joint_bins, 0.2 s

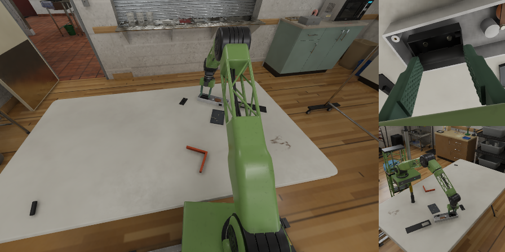R joints -5 58 73 7 63 22, 992 102 42, -22 9 -97, -37 -93 -1, 57. Torso joints 587. Base. Head 2 48. Camera 19 197 747, 67 2 -74, 3 -100 0

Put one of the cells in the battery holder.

128 129 128 128 127 128 127 128 128 128 128 128 128
